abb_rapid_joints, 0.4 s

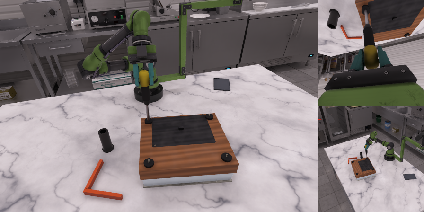R joints 64 83 139 123 151 -151 -53, 365 -60 283, 57 -11 -81, 17 98 -1, 39. Camera 941 -127 592, -80 16 -58, 23 97 -5
MoveAbsJ [64.1,83.4,138.5,123.1,150.7,-151.5,-53.3], vmax, fine, tool0;
g_MoveTo 38.7;

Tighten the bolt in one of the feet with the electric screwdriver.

MoveAbsJ [64.0,84.0,138.1,123.6,150.4,-151.5,-53.2], vmax, fine, tool0;
g_MoveTo 28.7;
